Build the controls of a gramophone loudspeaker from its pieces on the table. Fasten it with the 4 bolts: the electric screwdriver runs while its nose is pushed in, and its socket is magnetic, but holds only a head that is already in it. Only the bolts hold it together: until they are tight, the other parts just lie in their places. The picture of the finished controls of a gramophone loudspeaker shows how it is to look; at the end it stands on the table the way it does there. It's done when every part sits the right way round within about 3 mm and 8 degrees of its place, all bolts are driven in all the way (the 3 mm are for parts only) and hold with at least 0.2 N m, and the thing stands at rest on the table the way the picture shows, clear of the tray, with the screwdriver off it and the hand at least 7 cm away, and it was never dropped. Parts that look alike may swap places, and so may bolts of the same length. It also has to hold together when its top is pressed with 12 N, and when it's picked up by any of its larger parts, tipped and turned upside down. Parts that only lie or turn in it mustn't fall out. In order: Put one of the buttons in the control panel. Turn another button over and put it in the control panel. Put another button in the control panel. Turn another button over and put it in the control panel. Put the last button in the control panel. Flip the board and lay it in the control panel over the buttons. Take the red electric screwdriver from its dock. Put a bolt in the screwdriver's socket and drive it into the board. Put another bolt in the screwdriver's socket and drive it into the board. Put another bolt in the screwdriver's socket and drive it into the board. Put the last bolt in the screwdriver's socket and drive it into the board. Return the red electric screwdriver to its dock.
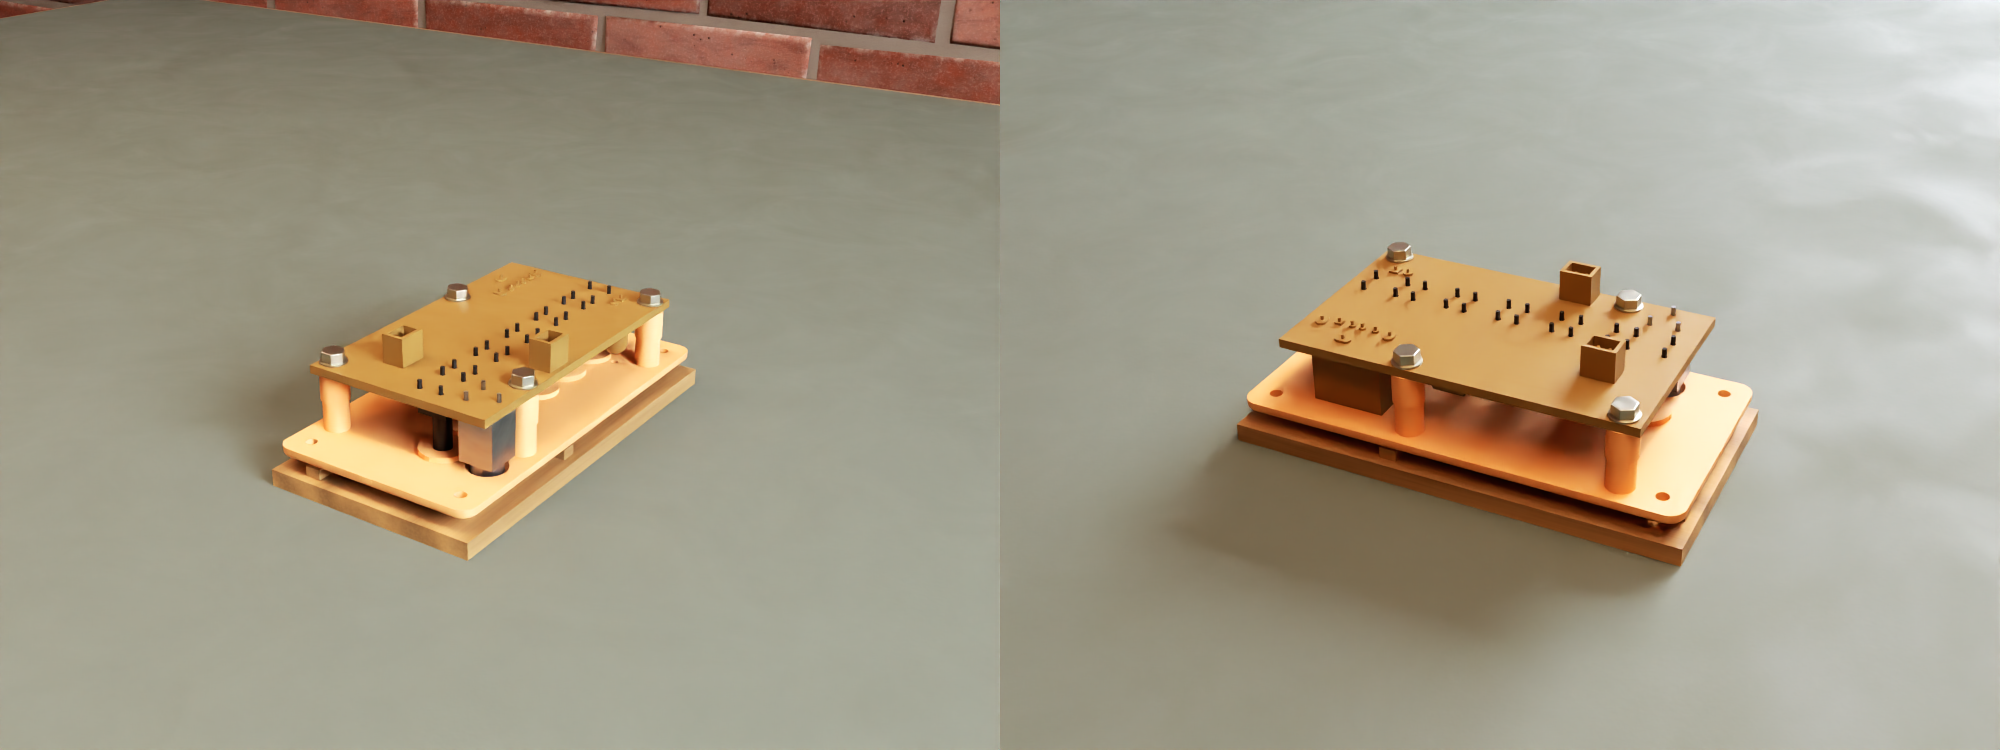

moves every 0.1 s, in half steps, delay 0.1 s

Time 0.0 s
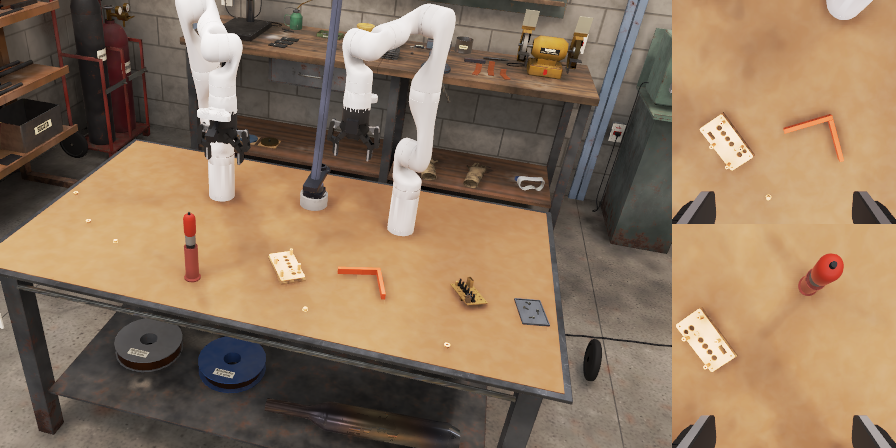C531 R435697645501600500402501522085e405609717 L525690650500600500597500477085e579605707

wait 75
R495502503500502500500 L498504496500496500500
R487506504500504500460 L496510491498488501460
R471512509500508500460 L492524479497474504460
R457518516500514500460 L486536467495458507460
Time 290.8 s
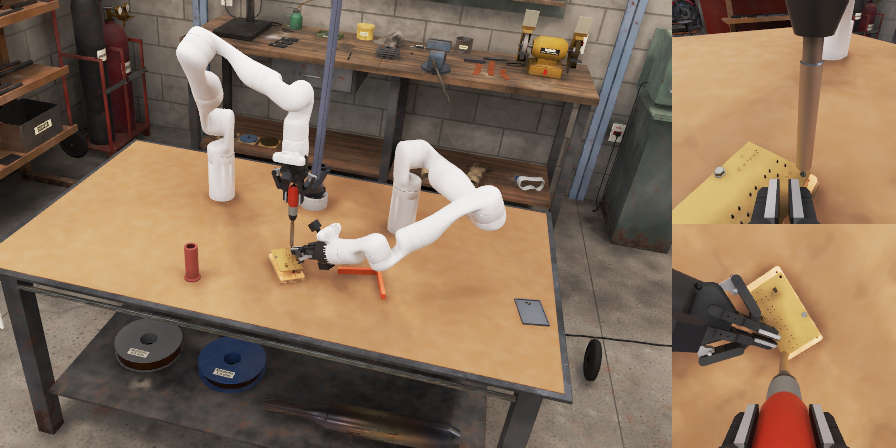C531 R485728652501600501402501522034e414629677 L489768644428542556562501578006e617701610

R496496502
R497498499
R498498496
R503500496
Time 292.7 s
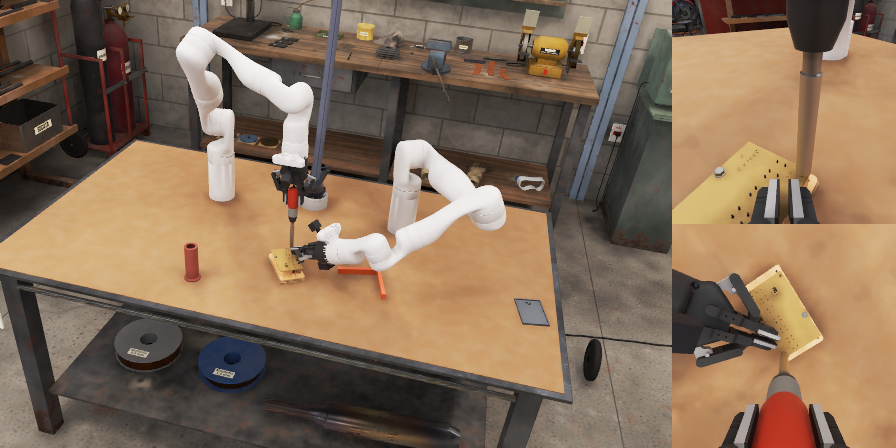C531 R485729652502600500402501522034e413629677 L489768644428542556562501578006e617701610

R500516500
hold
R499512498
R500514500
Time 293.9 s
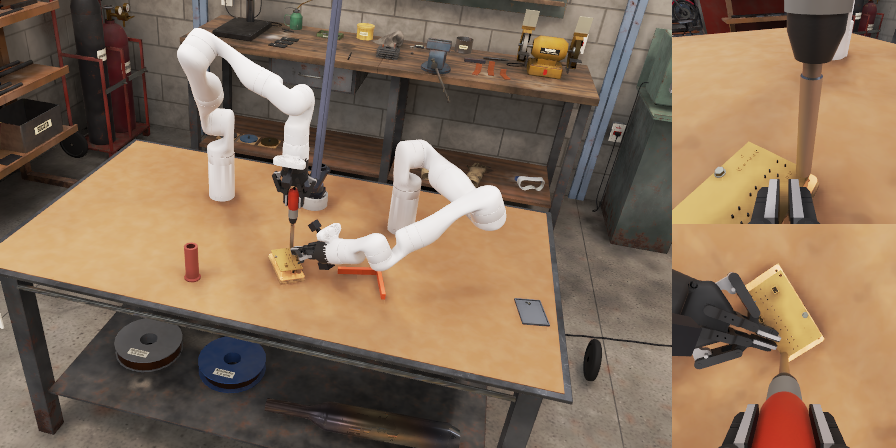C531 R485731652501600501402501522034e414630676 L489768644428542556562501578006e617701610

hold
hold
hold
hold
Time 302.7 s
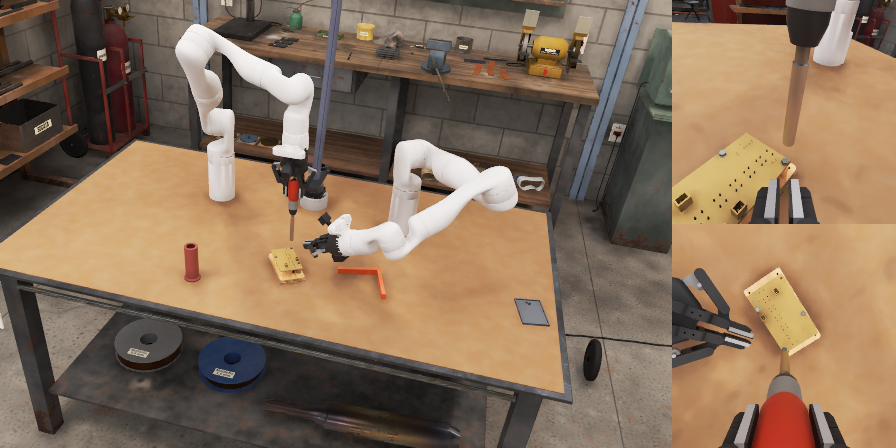C531 R485723652502600500403502522034e413628679 L501759640430546555556487582006e623689614

L601488478527480465500
L606492480528478462500
L607494482526478461500
L608496479526478461500
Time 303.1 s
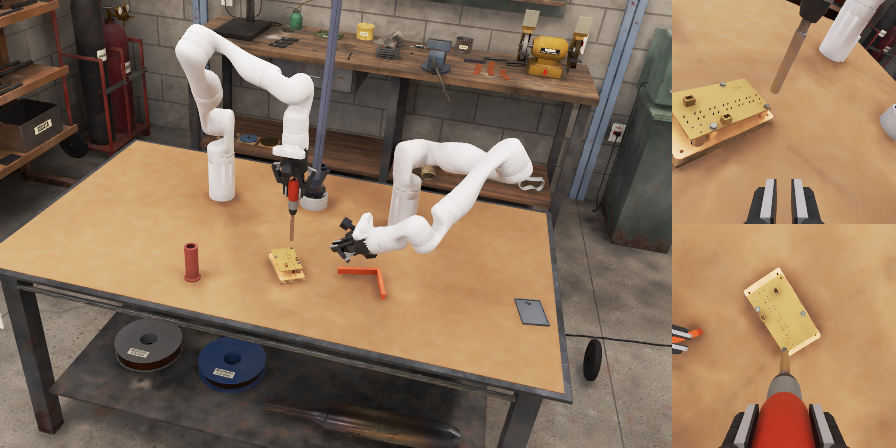C531 R485723652502600500403502522034e413628679 L522757636435553554536459584010e630672624

L609498481526476461500
L608500484526474461500
L608502484524474462500
L608504484524474462500
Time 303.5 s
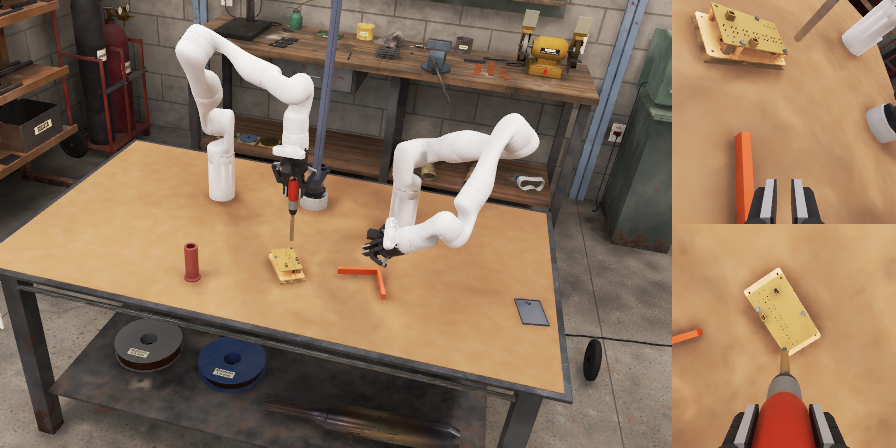C531 R485723652502600500402502522034e413628679 L545756633441561553505438578010e633658634

L609504481521472461500
L607504482521472461500
L605504483519470462500
L605506483519470462500
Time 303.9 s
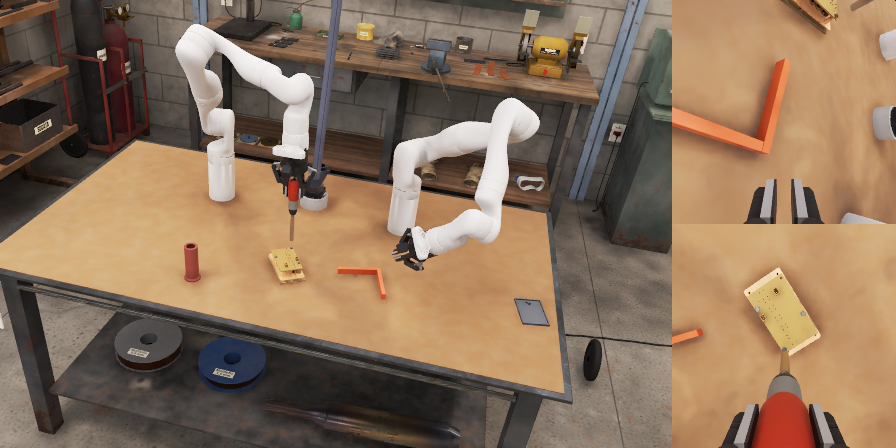C531 R485723652502600500402502522034e413628679 L568757629448568551471429565010e632650641

L607506482519470462500
L609506481518468463500
L610506480516466464500
L612506479516466464500
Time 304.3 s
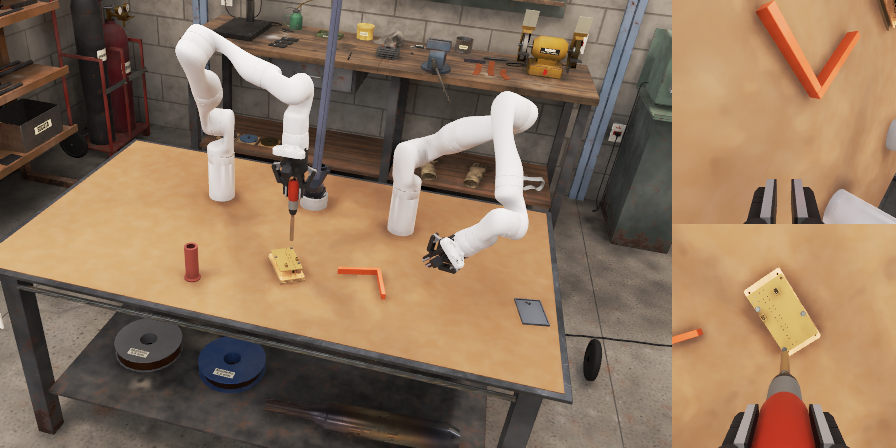C531 R485723652502600500402502522034e413628679 L591758625455575549439434544010e631645644

L609508481516466464500
L607510482514466464500
L604510481512464465500
L604510481511464463500
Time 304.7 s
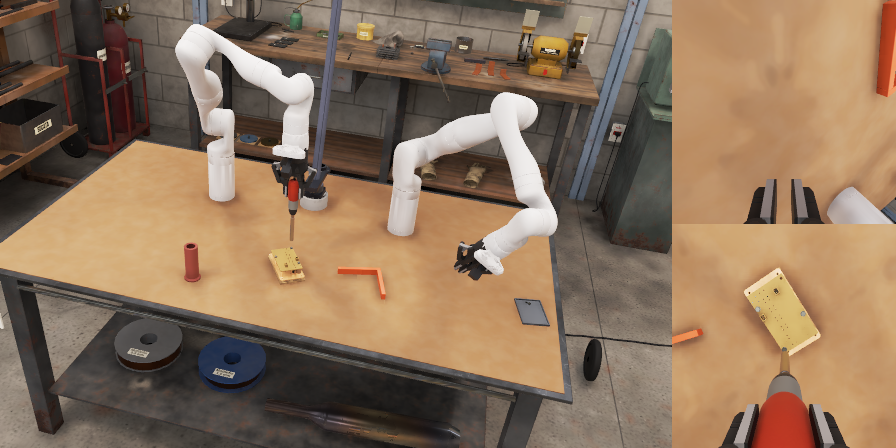C531 R485723652502600500402502522034e413628679 L614759621462581546415450518010e630645644

L604510481511464463500e506516490
L604512481510462466500
L607514482509460467500
L605516483507462468500
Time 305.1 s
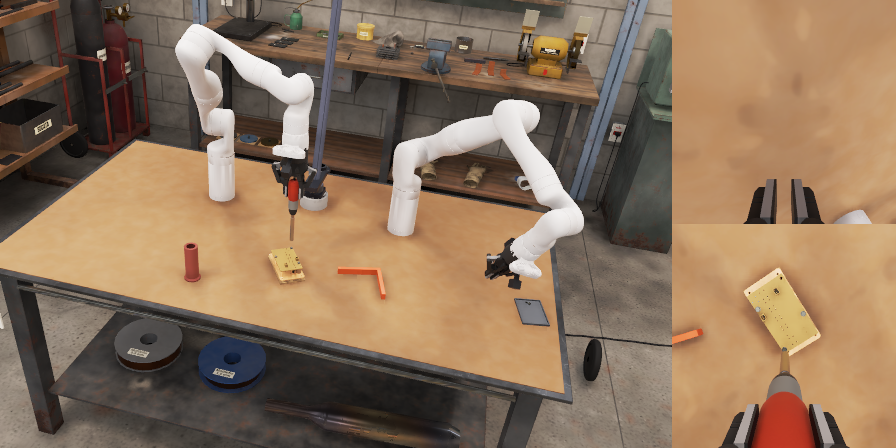C531 R485723652502600500402502522034e413628679 L636761617470585543405473488010e632648642

L600518483507464468500
L589520486507468472500
L572516488503474479500
L554514492501482484500
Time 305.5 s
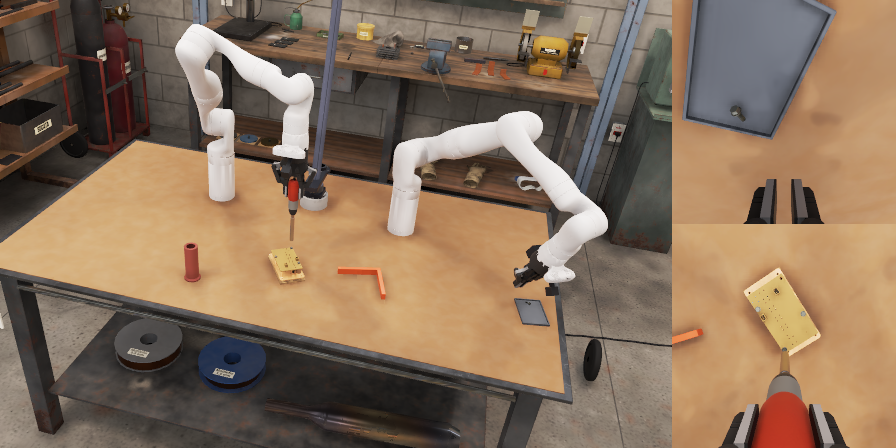C531 R485723652502600500402502522034e413628679 L656764614478589540407494463010e635655639

L535510494501488488500
L515506495501494493500
L505504497
hold
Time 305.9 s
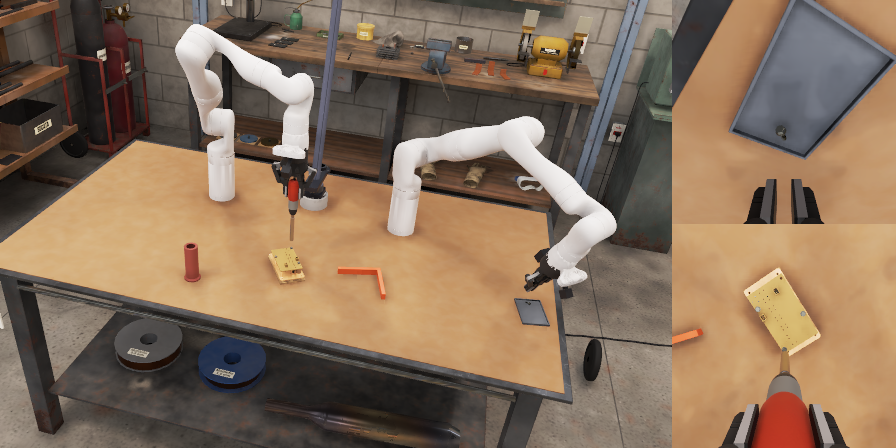C531 R485723652502600500402502522034e413628679 L663766613481590539411500455010e637658637

hold
hold
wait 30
L500502500
L500510500500498500500
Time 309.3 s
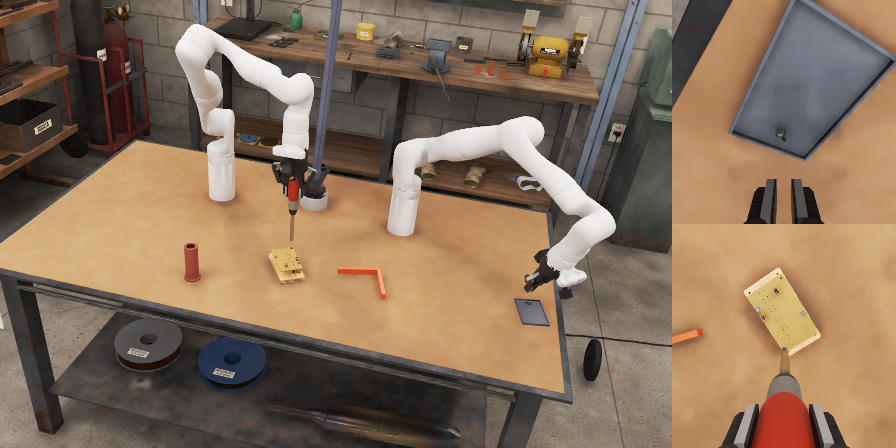C531 R485723652502600500402502522034e413628679 L663766613481590539410500456010e637658637

L500524500
L499538503500498500500
L501540502500498500500
L500532500
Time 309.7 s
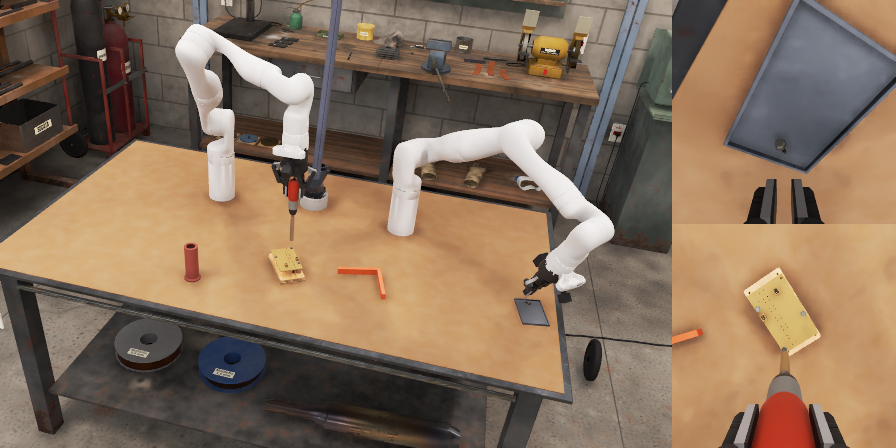C531 R485723652502600500403502522034e413628679 L663771613481590539411500455010e637660636

L500524500498498501500
L499514498
L500508500
hold
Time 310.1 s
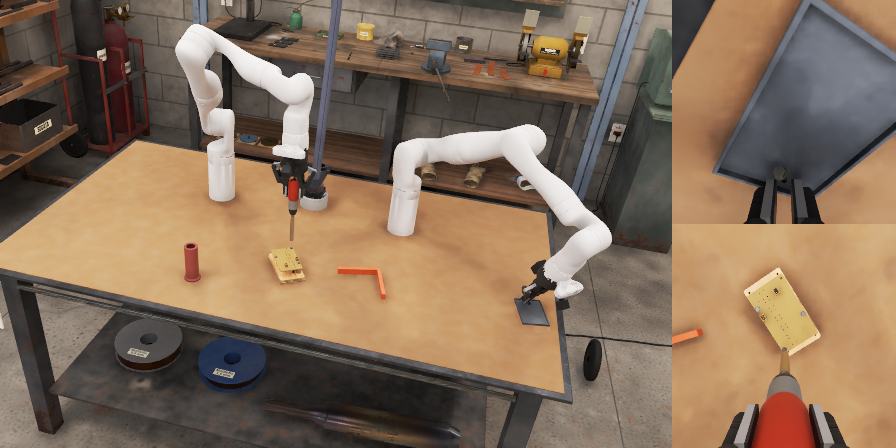C531 R485723652502600500403502522034e413628679 L663776613480590539411500454010e639663636

L500500500
L500500500500500500495
L500500500500500500495
L500500500500500500490
hold
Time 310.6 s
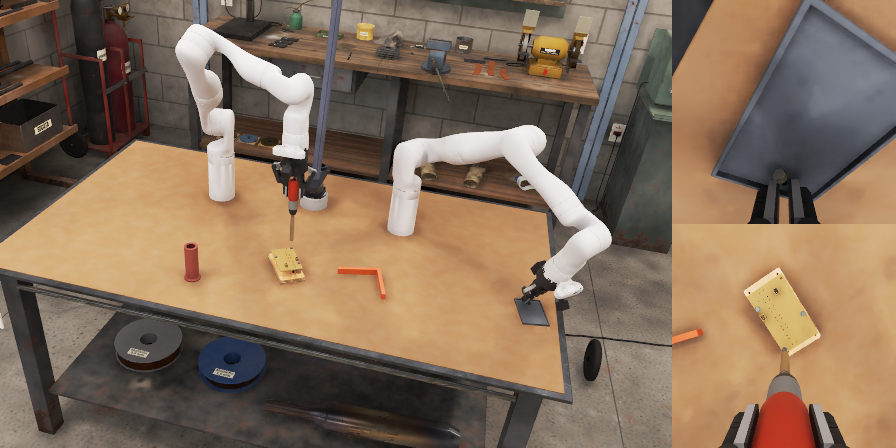C531 R485723652502600500403502522034e413628679 L663776613480590538411500454003e639663636

hold
hold
hold
hold
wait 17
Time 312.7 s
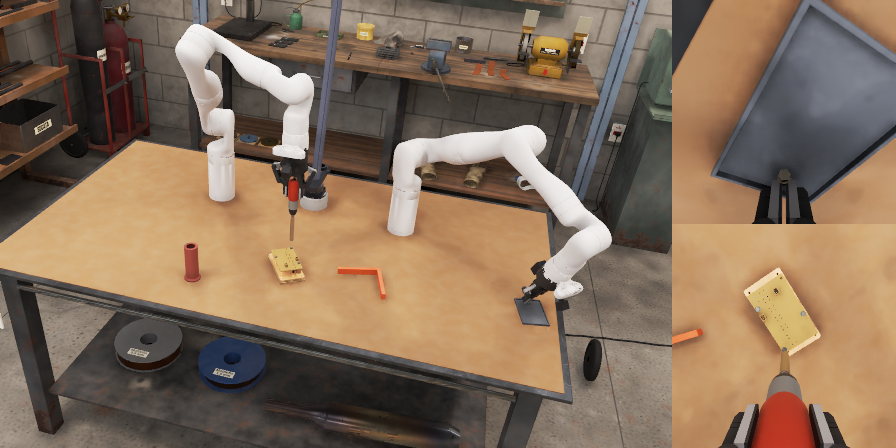C531 R485723652502600500403502522034e413628679 L663776613480590538411500454002e639663636

hold
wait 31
R500492496500498500500 L500494500
R497482490500496500500 L498486501
R498468481501494502500 L493474499500502500500
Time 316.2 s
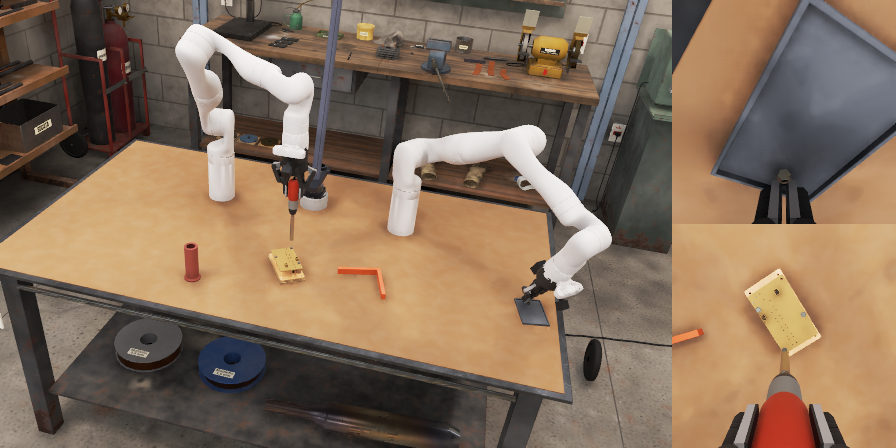C531 R485722651502600500402502521034e413628679 L663776613480590539411500454002e639663636

R493456472501490502500 L485466501499504503500
R494442461500484500500 L470458501495508507500
R490432452500482500500 L453456505493512512500
R490426443500480500500 L434458505490518516500
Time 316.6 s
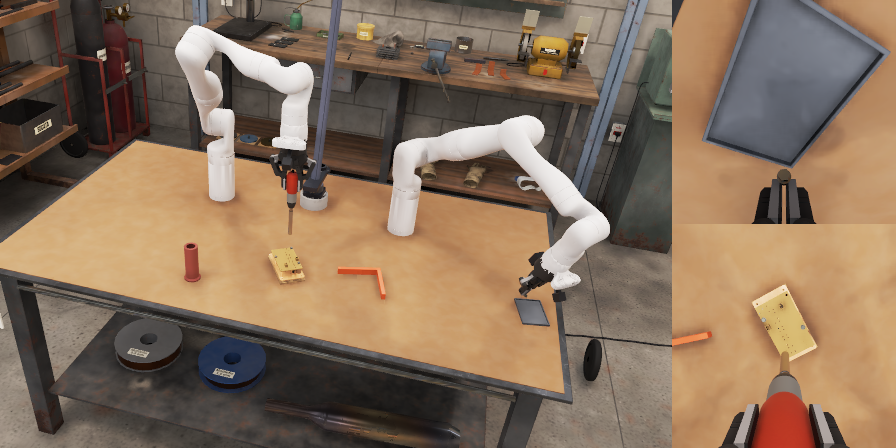C531 R484712644502600501401502512034e413628678 L658768613478590537410496458002e637658638

R490426438498480501500 L415464508488522521500
R489430436498480501500 L406466508484526523500
R488438439498480501500 L401466507483526524500
R488450443499484503500 L399470507481526525500e491454542
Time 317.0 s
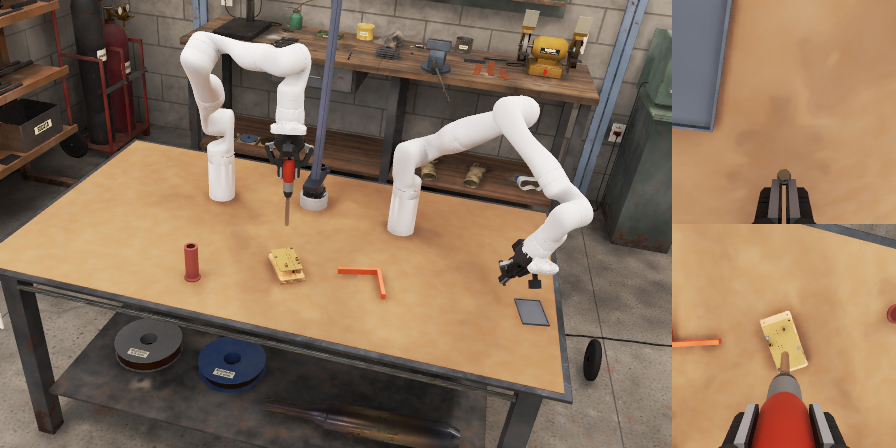C531 R481696631502600501400502497034e417631675 L640761615471590533406479475002e632646644

R493460452498486501500 L396472506481526525500
R497472466498490501500 L393472505480526523500
R498482477498494501500 L392472506480526523500
R498492487 L392474506478526524500
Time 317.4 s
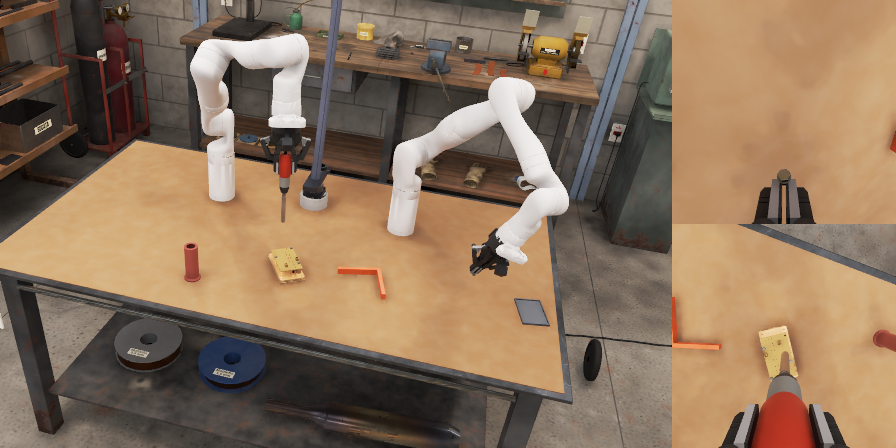C531 R480689622502600501401502488034e424635671 L617755616462589527408461498002e629636653

R500498496 L393474505477526522500
L393474505476526520500
L394474506476526520500
L394476506475524521500e499482529
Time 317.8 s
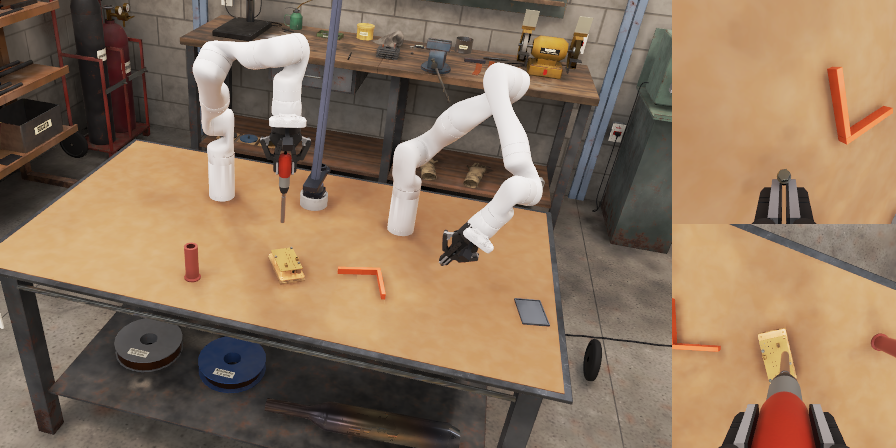C531 R480688621501600500401501487034e426636670 L594749617453586521417449523002e626630659

L395476504474524519500
L395478504474524519500
L393480505473524517500
L393480505471524518500
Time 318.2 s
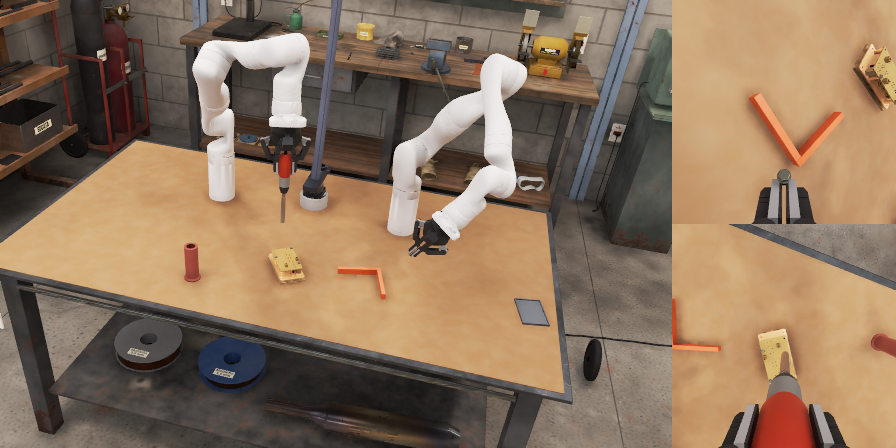C531 R480688621501600500401501487034e425636670 L572745619445582515431446548002e624626664

L393480505470524517500
L396480506470522517500
L394478506470522517500
L393478507468520517500
